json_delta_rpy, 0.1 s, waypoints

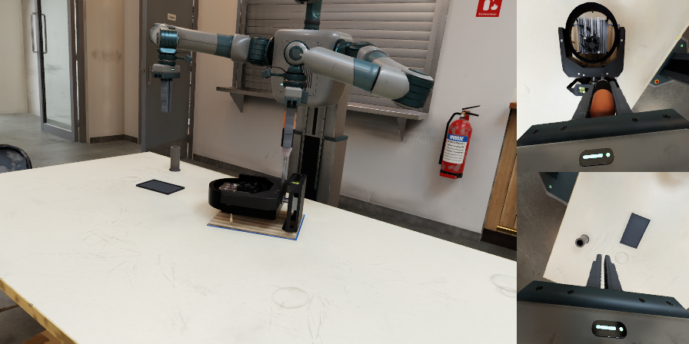R 523 -330 267, 0 0 -100, 94 34 0, 7. L 558 258 246, 0 -1 -100, -84 -54 0, 35. Base. Camera 1597 917 475, -78 -57 -26, -60 79 8

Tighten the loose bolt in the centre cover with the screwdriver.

{"right": {"position": {"x": -1.1, "y": -0.5, "z": 0.1}, "rotation": {"roll": 0.1, "pitch": -0.1, "yaw": 0.0}, "grip": 0.07}, "left": {"position": {"x": 8.6, "y": 3.8, "z": 31.2}, "rotation": {"roll": 0.0, "pitch": 0.1, "yaw": 0.0}, "grip": 0.19}, "base": {"forward": -0.1, "left": -0.1, "turn_left": 0.0}}
